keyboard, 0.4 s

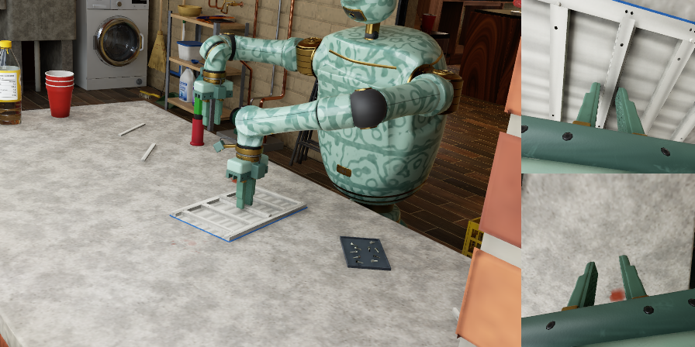R -102 524 1892, 0 100 0, 79 0 61, 30. L 14 632 1535, 0 100 -1, 62 1 78, 22. Base. Camera 1415, 3 34 94, 100 -9 0

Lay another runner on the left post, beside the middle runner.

L> r31 z22
